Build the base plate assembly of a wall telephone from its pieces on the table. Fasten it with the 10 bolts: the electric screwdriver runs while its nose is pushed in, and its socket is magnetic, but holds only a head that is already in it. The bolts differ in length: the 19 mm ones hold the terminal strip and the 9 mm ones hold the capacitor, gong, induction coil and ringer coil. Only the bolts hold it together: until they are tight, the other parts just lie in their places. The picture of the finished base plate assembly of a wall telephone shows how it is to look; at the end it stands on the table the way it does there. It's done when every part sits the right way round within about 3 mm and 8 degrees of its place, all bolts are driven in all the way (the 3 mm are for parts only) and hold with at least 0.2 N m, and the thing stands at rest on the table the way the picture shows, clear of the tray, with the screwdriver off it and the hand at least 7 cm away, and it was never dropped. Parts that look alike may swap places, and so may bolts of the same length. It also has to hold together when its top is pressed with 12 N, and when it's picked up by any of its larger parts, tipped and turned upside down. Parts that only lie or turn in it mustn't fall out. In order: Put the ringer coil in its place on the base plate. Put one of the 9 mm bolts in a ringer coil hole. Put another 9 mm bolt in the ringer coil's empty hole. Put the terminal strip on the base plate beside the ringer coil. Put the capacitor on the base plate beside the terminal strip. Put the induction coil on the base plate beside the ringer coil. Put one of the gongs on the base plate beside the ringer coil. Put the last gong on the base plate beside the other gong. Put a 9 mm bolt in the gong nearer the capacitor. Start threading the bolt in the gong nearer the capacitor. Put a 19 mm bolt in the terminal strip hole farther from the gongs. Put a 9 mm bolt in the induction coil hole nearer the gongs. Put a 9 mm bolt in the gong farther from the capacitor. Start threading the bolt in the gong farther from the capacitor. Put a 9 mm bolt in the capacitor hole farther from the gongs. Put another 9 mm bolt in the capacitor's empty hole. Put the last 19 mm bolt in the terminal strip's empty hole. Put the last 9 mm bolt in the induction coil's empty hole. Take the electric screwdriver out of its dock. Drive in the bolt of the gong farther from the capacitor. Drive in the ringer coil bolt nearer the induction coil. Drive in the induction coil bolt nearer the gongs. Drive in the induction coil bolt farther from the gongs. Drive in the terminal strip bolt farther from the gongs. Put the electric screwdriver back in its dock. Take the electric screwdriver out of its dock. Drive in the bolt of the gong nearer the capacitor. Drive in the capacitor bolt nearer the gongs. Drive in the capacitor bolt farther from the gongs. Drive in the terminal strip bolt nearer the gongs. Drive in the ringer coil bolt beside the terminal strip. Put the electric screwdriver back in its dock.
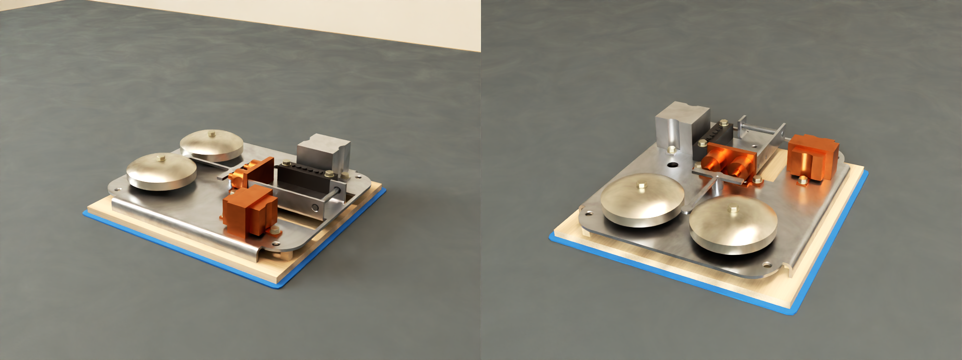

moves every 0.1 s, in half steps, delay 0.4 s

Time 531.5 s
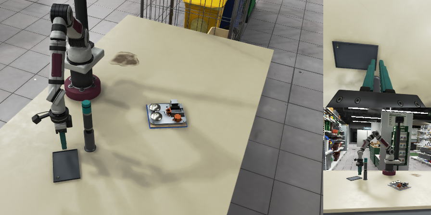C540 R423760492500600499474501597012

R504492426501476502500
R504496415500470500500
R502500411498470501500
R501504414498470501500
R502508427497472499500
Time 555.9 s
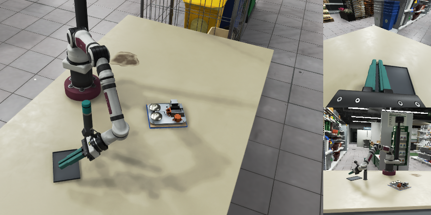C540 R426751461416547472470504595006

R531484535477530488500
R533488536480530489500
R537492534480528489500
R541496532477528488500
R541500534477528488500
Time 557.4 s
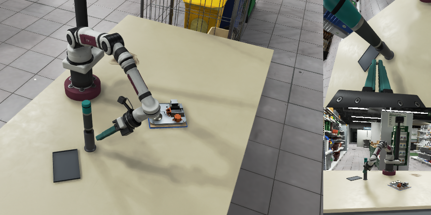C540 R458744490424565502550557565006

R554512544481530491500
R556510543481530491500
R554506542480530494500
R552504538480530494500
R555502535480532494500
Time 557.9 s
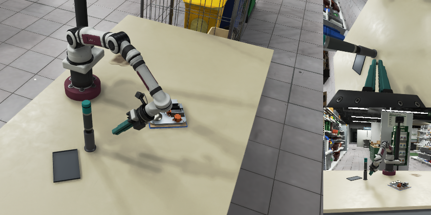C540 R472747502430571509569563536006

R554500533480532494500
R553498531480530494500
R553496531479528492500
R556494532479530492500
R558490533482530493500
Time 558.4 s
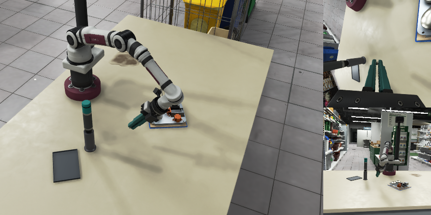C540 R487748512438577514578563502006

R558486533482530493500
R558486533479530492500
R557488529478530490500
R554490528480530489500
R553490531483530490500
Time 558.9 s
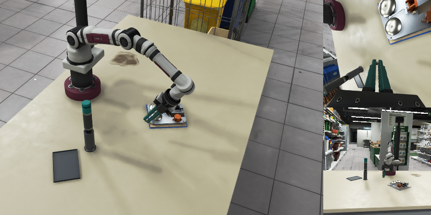C540 R503746521446583514577555468006

R553490531483530490500
R551490532483530490500
R551490532483530490500
R548492529483532492500
R544496526485532491500
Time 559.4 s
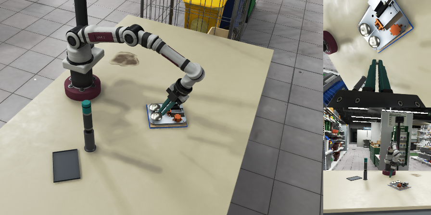C540 R518743530457590511567540438006

R542500525485532491500
R538504522483532492500
R537512519482530493500
R534520513482530493500
R532526512483532492500
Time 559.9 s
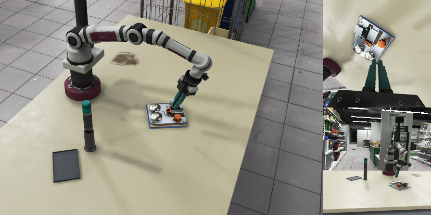C540 R531741539467594508547523415006

R527538508485526491500
R521552504489520494500
R515558504494512496500
R508554503
R503542501
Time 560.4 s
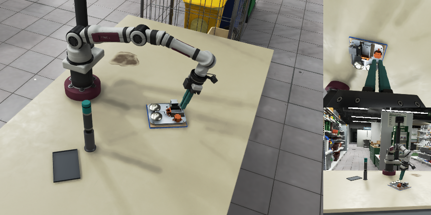C540 R540746543474597501521506402006

R499530498
R499516498
hold
hold
R500500500
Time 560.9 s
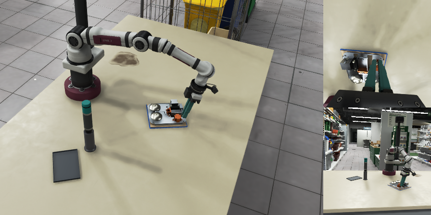C540 R542759544476597498514502401006

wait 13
R499502498
R497502497
R497502497
R499502498
R500504500
hold
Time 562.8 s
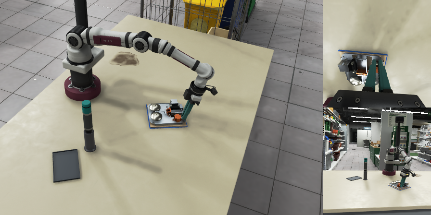C540 R542761544476597498514502401006

hold
R498502501
hold
R500502500
R500502500
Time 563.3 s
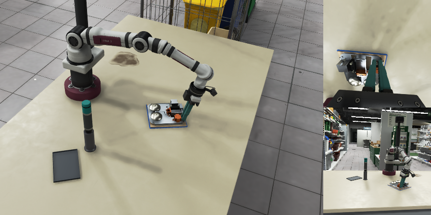C540 R542762544476597498514502401006

R500504500
hold
R500502500
R499502498
R497504499
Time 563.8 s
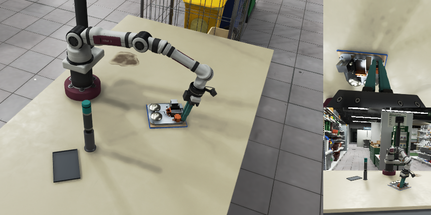C540 R542762544476597498514502401006

hold
hold
hold
hold
hold
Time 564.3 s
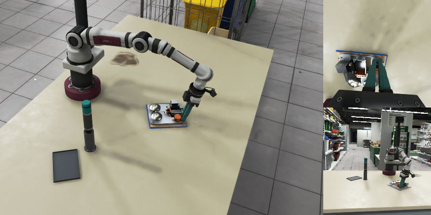C540 R542763544476597499514502401006

hold
hold
hold
hold
hold
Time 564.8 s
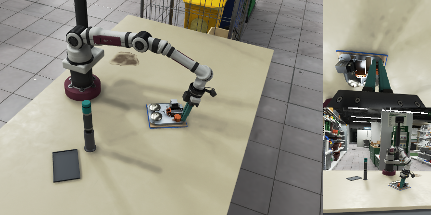C540 R542763544476597498514502401006

hold
hold
hold
hold
hold
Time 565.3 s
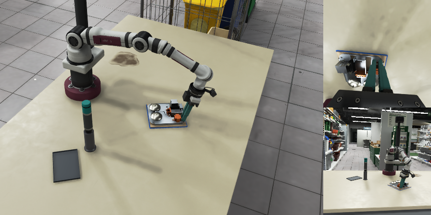C540 R542763544476597498514502401006

hold
hold
hold
hold
hold
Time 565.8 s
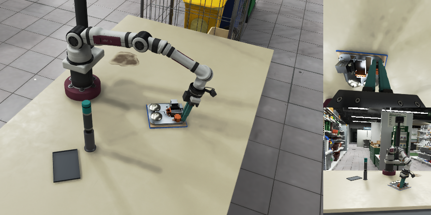C540 R542763544476597498514502401006

hold
hold
hold
hold
hold
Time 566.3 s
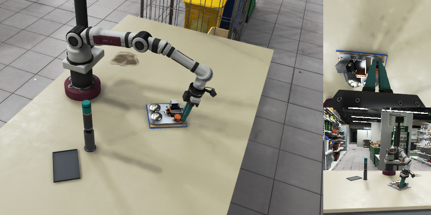C540 R542763544476597498514502401006

hold
hold
hold
hold
hold
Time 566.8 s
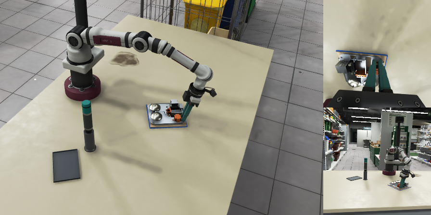C540 R542763544476597498514502401006

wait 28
R498502501500500500514
R498502501500500500505
hold
hold
hold
hold
R500500500
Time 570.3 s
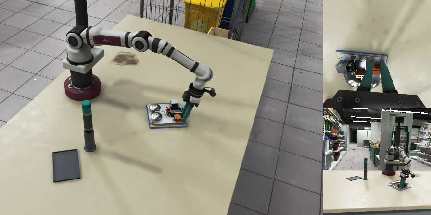C540 R542763544476597499514502401019

R504488500
R507472501
R507454501
R503440497
R484424488498496505500
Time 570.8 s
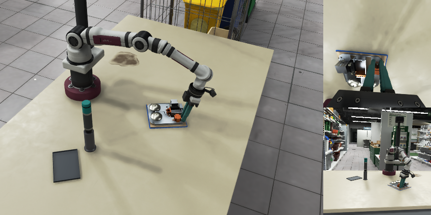C540 R542763544476597498514502401011

R462416478495492513540
R440422472493488518540
R420434468493486523540
R410446465492486526536
R407456463492486526500
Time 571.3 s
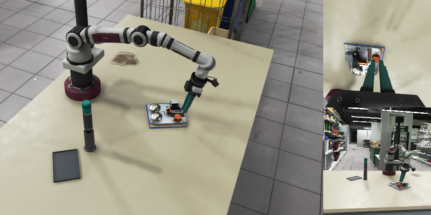C540 R540746542474597497516501401011

R405464459491486524500
R403468458493486523500
R400468457493486523500
R401466459493486523500
R401466459492486521500
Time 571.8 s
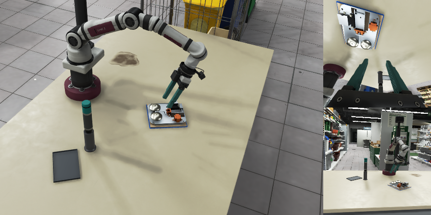C540 R518731532458590485529498404054

R403468458489486520500
R405470459489486520500
R406474461489486520500
R403484464489484520500
R402496467490482522500
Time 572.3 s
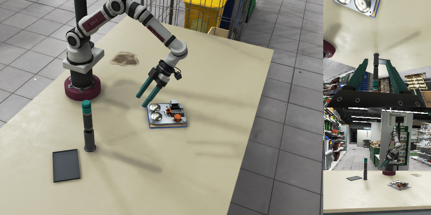C540 R492722520446579472542497409054

R409520468492482526500
R418544468493484525500
R440566472497488517500
R459578477
R459568472
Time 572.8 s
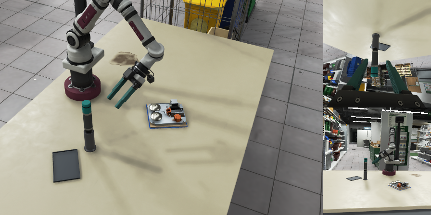C540 R465718510438566456556497417054

R453546462500498500500
R455532463
R462524473
R472518482
R482514488
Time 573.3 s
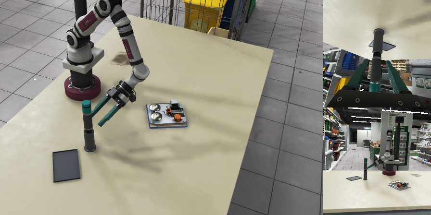C540 R450735501435558451561502421054

R491508495
hold
hold
R500500500
hold
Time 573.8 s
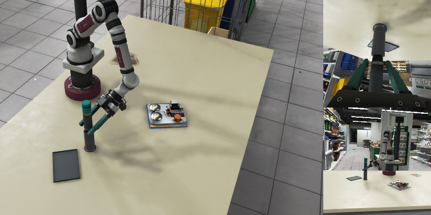C540 R442740496435558450562502421054

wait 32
R499500498
R496504495
R490508491
R490508491
R490508493
R494506496
R497502497
R497500497
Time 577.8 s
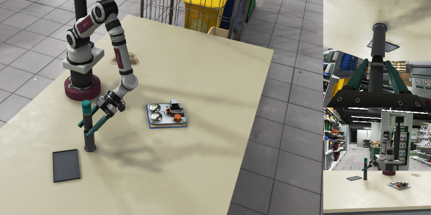C540 R441741494435558450562502421054

hold
R500500500
R500500500500500500460
R500500500500500500460
R500500500500500500460
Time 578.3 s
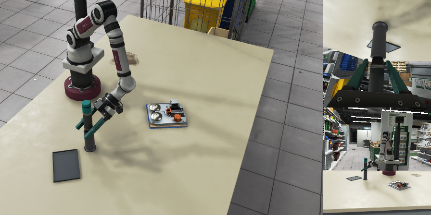C540 R439742493435558450562502421054

R500500500500500500460
R500500500500500500467
hold
hold
hold
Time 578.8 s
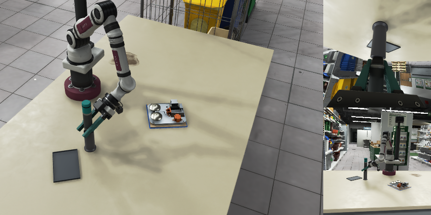C540 R439742493436558450562502422033

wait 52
R500490500
R502474499
R501456497
R501440497
R498424501
R497410503
R502404504
R510404502501498502500
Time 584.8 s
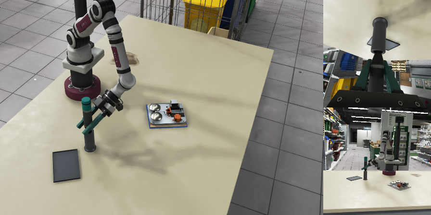C540 R440737493436558450562502422033

R529416511502488504500
R558434527504476505500
R578460542506470504500
R587484549505470502500
R591500552504472500500
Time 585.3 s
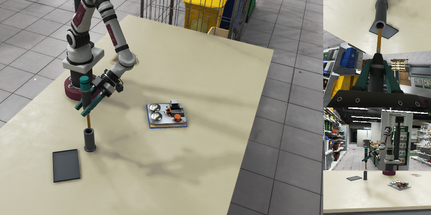C540 R440713494437559450563502422033

R593508551504472498500
R594514548501472497500
R594518548501472497500
R593518551501472497500
R591520552500470496500
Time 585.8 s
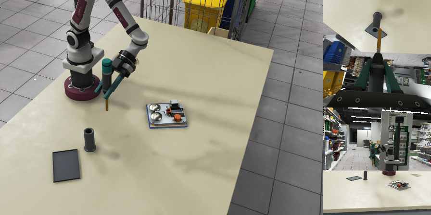C540 R461704505449559437580507441033

R589524552498470495500
R590528554498472496500
R587536558498470496500
R582546558498468496500
R570552550498472496500
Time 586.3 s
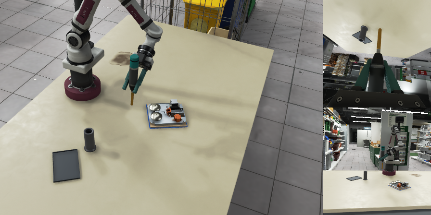C540 R486708519468559426593505464033

R555558539501478497500
R537558523502484499500
R517554508
R505546502
R500532500
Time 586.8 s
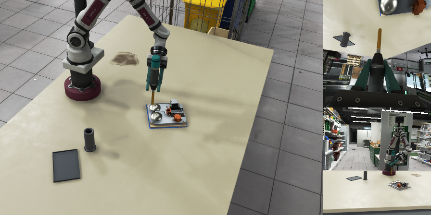C540 R508718533490557418599502490033

R499516498
R500506500
hold
hold
hold
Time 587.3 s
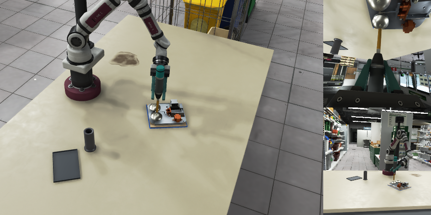C540 R512731536496557418600502496033

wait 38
R500500500
R500504500
R501504502
R501504502
hold
R500502500
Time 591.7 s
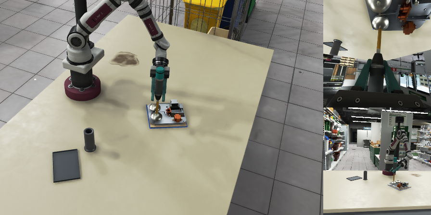C540 R512732536496557418600502497033

R500502500
R499502498
R501502497
R502502499
R500502500
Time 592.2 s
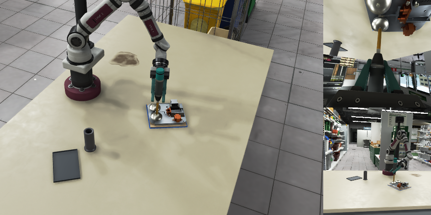C540 R512734536496557418600502497033

hold
R500502500
hold
hold
R502504499
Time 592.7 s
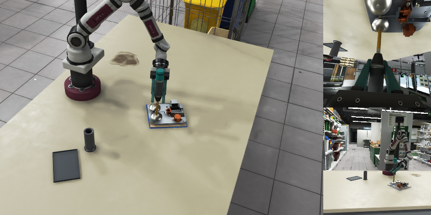C540 R512734536496557418600502497033

hold
R501504497
R499504498
R499504498
hold
R499504498
hold
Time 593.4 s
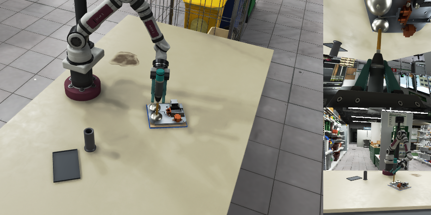C540 R513735536496558418600502497033

R499504498
hold
R501504497
hold
R499504498
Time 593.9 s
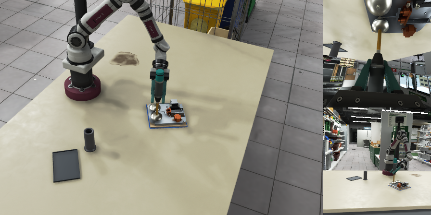C540 R512735536496558418600502497033

hold
R501504497
hold
R499504498
hold
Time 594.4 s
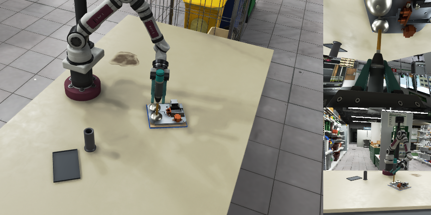C540 R512735536496558418600502497033

R501504497
hold
R499504498
hold
hold
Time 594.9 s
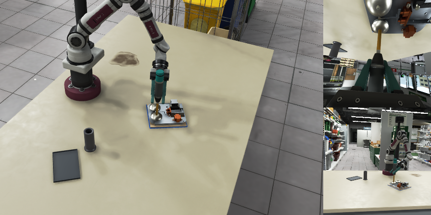C540 R512736536496558418600502497033

R499504498
R499506498
hold
hold
R499504498
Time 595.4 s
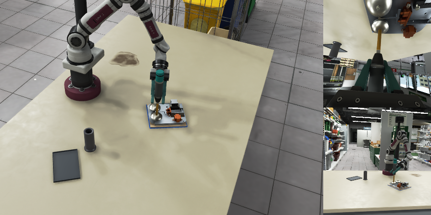C540 R512736536496558418600502497033

hold
hold
hold
hold
hold
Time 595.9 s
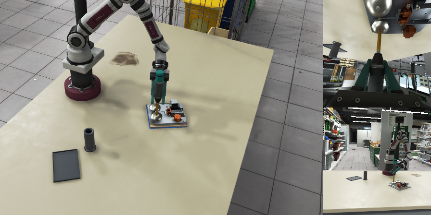C540 R512736536496558418600502497033

hold
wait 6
R499502498
R500490500
R504478500
R519472504
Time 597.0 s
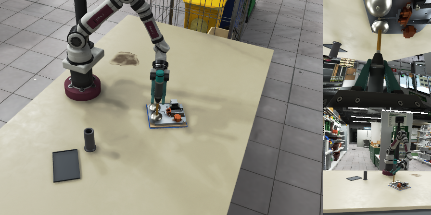C540 R512736536496558418600502497033

R535472509
R550486513
R557502516502498499500
R548516514
R533524510
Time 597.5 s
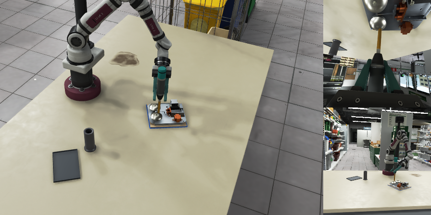C540 R515731536496557418600502496033

R515522504
R503516503
R501510502502500499500
hold
hold
